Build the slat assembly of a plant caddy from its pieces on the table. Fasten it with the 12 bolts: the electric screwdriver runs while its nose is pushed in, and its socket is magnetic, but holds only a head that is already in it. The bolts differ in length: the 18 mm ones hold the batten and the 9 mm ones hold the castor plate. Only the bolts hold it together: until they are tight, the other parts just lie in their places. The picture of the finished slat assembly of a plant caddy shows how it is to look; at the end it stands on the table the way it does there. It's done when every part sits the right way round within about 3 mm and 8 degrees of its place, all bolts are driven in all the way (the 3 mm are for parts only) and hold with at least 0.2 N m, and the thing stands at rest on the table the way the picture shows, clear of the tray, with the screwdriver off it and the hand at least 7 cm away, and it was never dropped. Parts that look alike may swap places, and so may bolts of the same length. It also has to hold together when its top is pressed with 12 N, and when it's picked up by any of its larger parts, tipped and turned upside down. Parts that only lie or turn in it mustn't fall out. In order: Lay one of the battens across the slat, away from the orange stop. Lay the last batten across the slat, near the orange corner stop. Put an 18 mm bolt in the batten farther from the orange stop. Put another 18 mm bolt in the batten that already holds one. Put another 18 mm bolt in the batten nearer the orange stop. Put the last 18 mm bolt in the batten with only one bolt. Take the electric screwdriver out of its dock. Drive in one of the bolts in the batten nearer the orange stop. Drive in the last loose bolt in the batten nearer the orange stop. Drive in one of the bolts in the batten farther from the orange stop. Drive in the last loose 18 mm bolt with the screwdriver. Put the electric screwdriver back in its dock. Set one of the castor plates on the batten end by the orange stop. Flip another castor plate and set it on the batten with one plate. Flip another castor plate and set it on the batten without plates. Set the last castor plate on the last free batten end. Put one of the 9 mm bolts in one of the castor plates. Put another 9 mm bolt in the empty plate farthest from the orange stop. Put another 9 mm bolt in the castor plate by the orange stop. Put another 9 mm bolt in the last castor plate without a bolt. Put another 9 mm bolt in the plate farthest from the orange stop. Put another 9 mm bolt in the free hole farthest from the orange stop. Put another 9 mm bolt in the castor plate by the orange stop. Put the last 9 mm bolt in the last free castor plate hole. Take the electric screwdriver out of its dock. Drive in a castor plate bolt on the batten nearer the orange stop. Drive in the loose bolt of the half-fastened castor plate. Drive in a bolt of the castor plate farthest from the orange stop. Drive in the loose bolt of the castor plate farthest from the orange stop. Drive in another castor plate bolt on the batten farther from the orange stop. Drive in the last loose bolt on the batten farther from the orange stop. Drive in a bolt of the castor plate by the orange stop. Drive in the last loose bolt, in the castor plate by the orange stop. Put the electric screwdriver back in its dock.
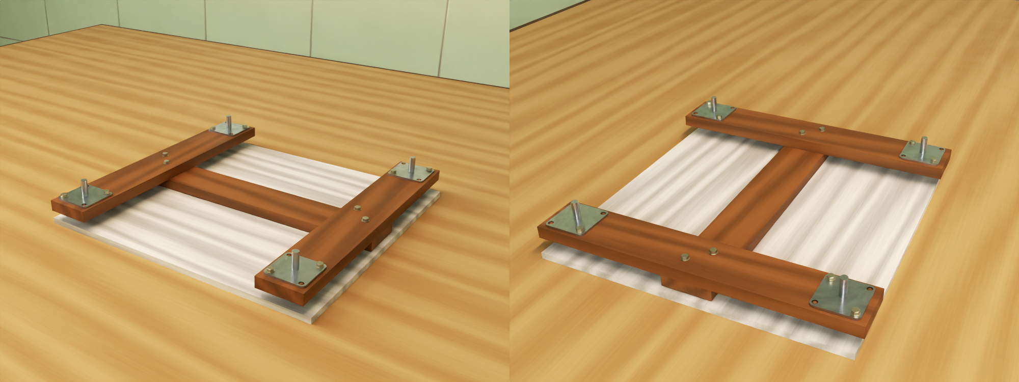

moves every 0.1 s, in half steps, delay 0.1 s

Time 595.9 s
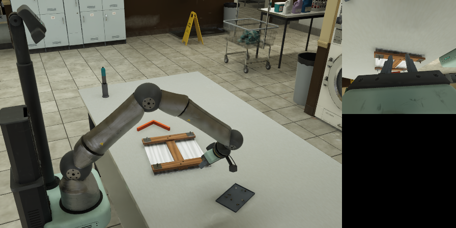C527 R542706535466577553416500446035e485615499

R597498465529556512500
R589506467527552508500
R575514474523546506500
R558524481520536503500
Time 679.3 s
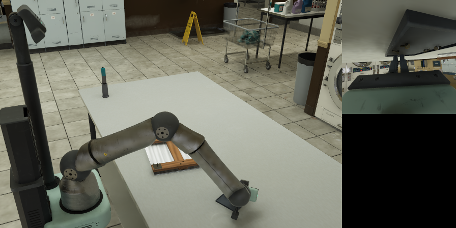C527 R580723520532553579407500537006e496631486

R481420519475480509500
R462424538467476511500
R434456555464476510500
R417484566467476506500
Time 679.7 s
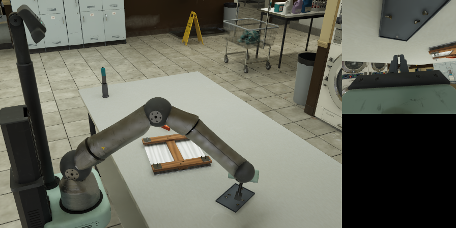C527 R575708524519567571403500525006e489620495

R415494570469476505500
R415498570466478504500
R415500570467478502500
R415500570469478501500
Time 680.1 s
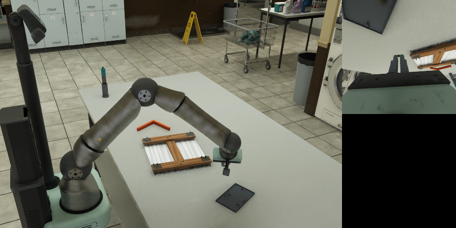C527 R557706539505584554400501508006e478608510

R418502571469478501500
R416502572468478499500
R414502568467478497500
R413502566469478496500
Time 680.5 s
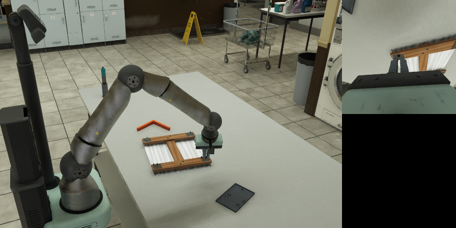C527 R535706557498596529401501488006e461601525

R411504567469478494500
R412504569468478492500
R415500570468478492500
R418498568470478491500
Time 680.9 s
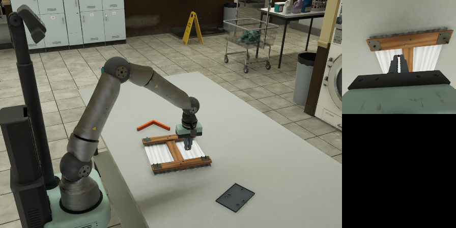C527 R518706571499600508404502473006e451599533

R417498566472478490500
R416498567471480488500
R416500567470480486500
R414500568472478485500
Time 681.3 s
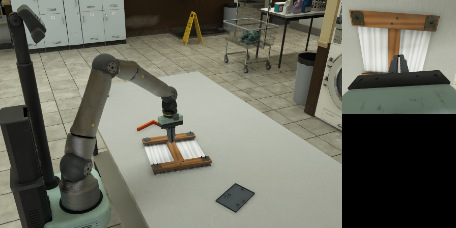C527 R497706588509598484410501456006e434600547

R412500569474478485500
R416502567475478484500
R420506563475480484500
R430512555477482483500
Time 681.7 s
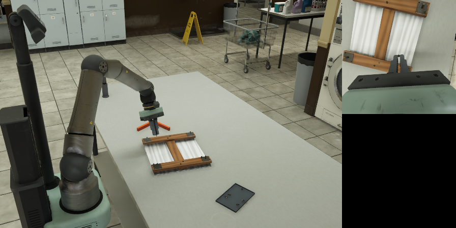C527 R478706603526591467419501441006e421607559

R445518545481484485500
R459526533485486488500
R472536524490488490500
R481538515492490493500
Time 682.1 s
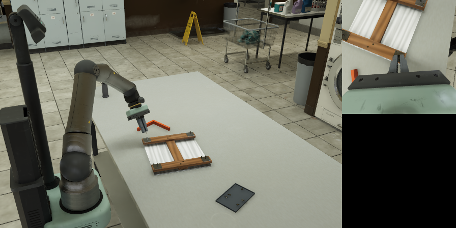C527 R466711612540582459427501432006e413615568

R490530507494494494500
R495520503
R498508501499498498500
hold
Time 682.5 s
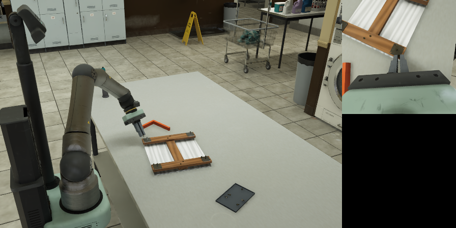C527 R464717614544579458430501429006e410619570

R500500500
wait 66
R502502499502500499500
R504508498506498499500
R503510496508498498500
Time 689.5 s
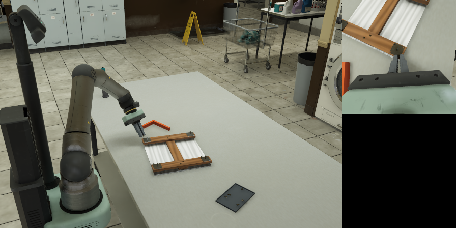C527 R464717614545579458430502429006e410619570

R501508497
R500506500
hold
R500502500
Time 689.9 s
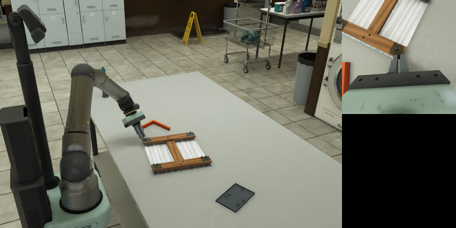C527 R465719613546580461431505428006e410618570

hold
R500504500
hold
R498502501
hold
R499502503
hold
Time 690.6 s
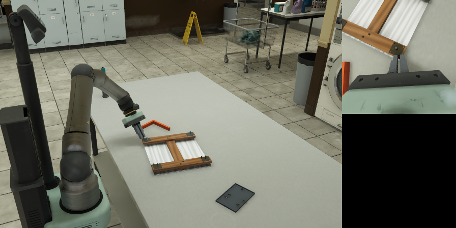C527 R464719614546580461431505428006e410618570

hold
R498502501
hold
R498502501
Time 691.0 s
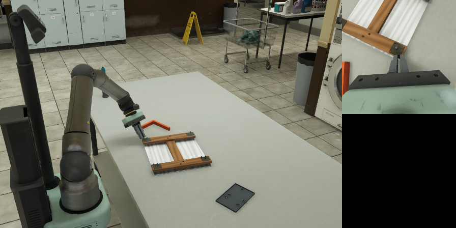C527 R464719614546580461431505428006e410619570

R498502501505498504500
R498502501511500512500
R500502500517500518500
R500502500519500519500
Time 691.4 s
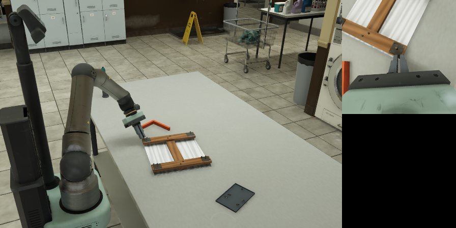C527 R464719614543583464431505428006e411616569

R500502500519500519500
R500502500517500518500
R502504499514500513500
R500504500508500507500
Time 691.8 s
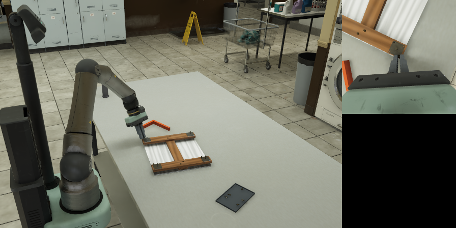C527 R465720614529593478430505429006e419609561

R500504500502500504500
R500502500501500502500
hold
hold
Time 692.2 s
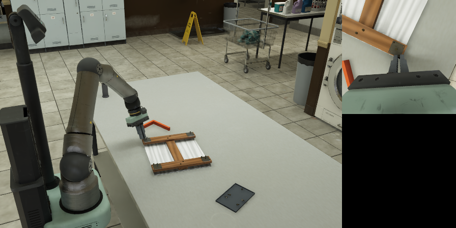C527 R465720613527594481430505429006e419609561

hold
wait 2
Re479506507
hold
hold
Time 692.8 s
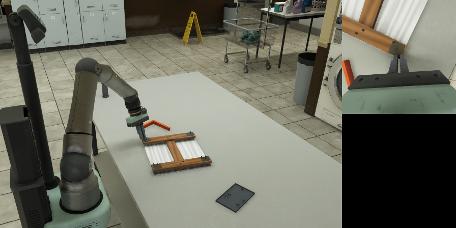C527 R465720613526595481430505429006e418609561

hold
hold
hold
hold
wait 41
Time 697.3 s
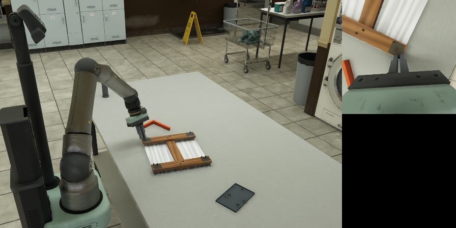C527 R465720613527594481430505429006e417609561

hold
hold
hold
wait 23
R500502500500500500514
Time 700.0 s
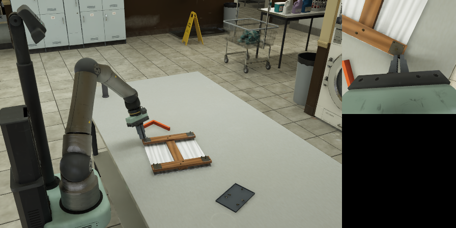C527 R465720613527594481430505429006e417609561

R500502500500500500505
hold
hold
R504490498501502502500
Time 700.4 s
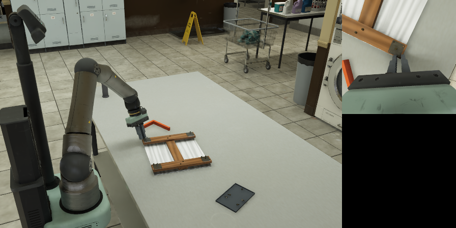C527 R464720614527595481430505429011e417609562

R506468494505506509500
R517450484510514515505
R537448467516522521500
R557458449519526524500
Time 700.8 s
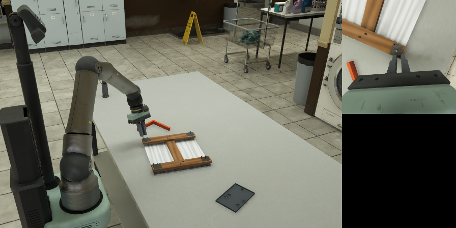C527 R467712611517597485424503435016e423603553

R574476438522526520500
R583492434522524516500
R585500434523522513500
R585502434523522513504
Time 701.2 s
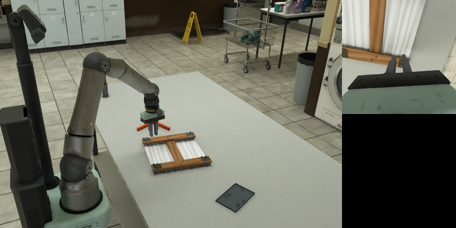C527 R484708597502600500413501451016e435597542

R583498434523522513500
R584496433524522510505
R584496433524522507500
R584496433524522507503
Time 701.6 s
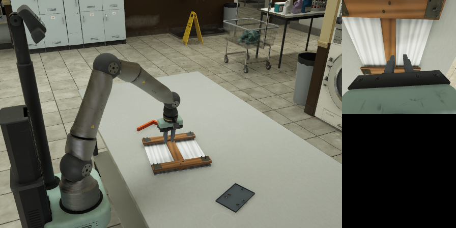C527 R503707582494598518406501467023e446596532

R582498432524522507500
R583500431525522505500
R585500430525522505500
R585500430525522505505
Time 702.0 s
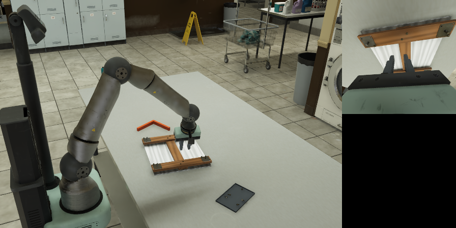C527 R519707569494593535402501482026e455597525

R583498431526522502500
R579498431525522500500
R582498432525522500500
R583500431527522499505
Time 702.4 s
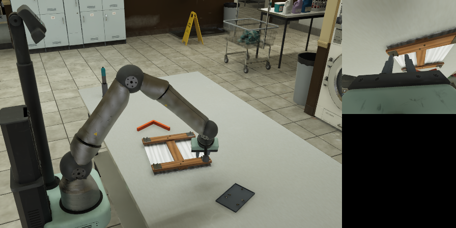C527 R540706551501583555400500501031e470603513

R584500428526522498500
R584500428525524496500
R582500432525524496500
R575502437524520494504e544540459
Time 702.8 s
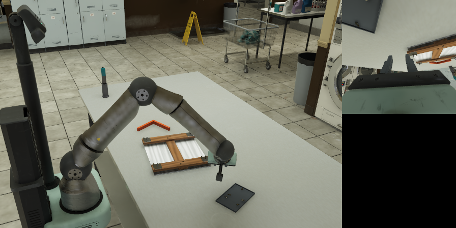C527 R559706535513571570402500519036e482611502

R564514446520518494500
R552526457518516495500
R538534469515514494500
R525540480512510496500
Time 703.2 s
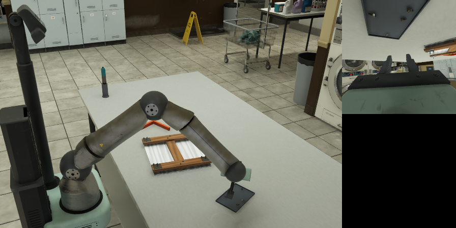C527 R572710524525559577405500531040e490620494

R518544486508508498500
R512544489505506497500
R506532494504504498500
R503520496504504498500
